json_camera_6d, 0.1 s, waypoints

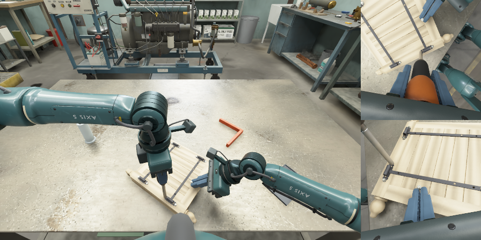R 51 217 566, -70 45 56, 17 -65 74, 2. L -52 141 446, 2 75 66, 26 64 -73, 37. Base. Head 0 41. Camera 581, 0 -76 -66
{"right": {"position": [0.051, 0.217, 0.566], "rotation": [-0.692, -0.616, -0.376, 0.173, -0.648, 0.742], "gripper": 0.002}, "left": {"position": [-0.052, 0.141, 0.446], "rotation": [0.966, -0.183, 0.182, 0.257, 0.637, -0.727], "gripper": 0.037}, "base": [0.000, 0.000, 0.000], "head": [0.000, 0.716]}

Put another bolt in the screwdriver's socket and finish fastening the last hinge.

{"right": {"position": [0.051, 0.219, 0.568], "rotation": [-0.695, -0.615, -0.372, 0.173, -0.646, 0.743], "gripper": 0.000}, "left": {"position": [-0.052, 0.145, 0.449], "rotation": [0.968, -0.173, 0.180, 0.250, 0.638, -0.728], "gripper": 0.027}, "base": [0.000, 0.000, 0.000], "head": [0.011, 0.716]}
